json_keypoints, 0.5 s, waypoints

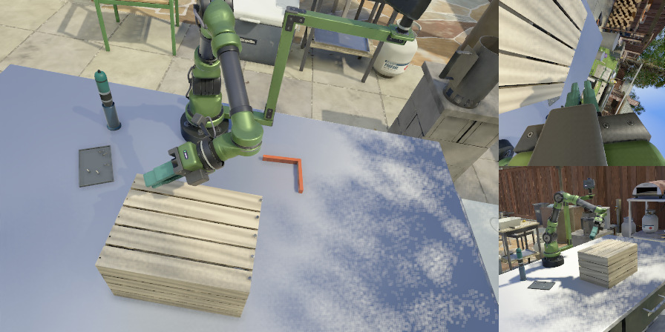R 437 -17 276, 27 -81 -52, 50 -34 79, 11. Camera 820 168 840, -64 1 -77, -13 98 12
{"arm": {"points": [405.4, 80.7, 338.1, 429.6, -11.3, 263.3, 445.1, -22.0, 287.9]}}

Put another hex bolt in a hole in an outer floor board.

{"arm": {"points": [393.2, -23.0, 361.2, 404.2, -97.9, 266.8, 404.5, -119.4, 289.0]}}
